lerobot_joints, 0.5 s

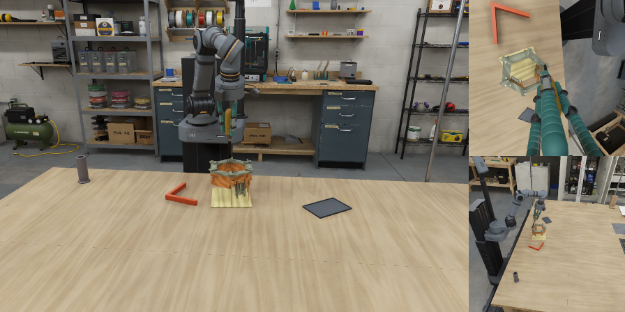R joints -9 -19 17 85 -32 115 46, 440 177 262, -29 -4 -96, -79 -55 26, 30. Torso joints 679. Base. Camera 1675 315 595, -94 -9 -33, -10 100 0
{"j1.pos": -8.7, "j2.pos": -19.1, "j3.pos": 17.1, "j4.pos": 85.5, "j5.pos": -32.3, "j6.pos": 114.8, "j7.pos": 45.8, "grip.pos": 23, "t1.pos": 679.3, "forward.pos": 0.0, "left.pos": 0.0, "turn_left.pos": 0.0}

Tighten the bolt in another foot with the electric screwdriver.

{"j1.pos": -8.4, "j2.pos": -16.4, "j3.pos": 28.1, "j4.pos": 71.2, "j5.pos": -39.6, "j6.pos": 130.0, "j7.pos": 34.5, "grip.pos": 16, "t1.pos": 679.3, "forward.pos": 0.0, "left.pos": 0.0, "turn_left.pos": 0.0}
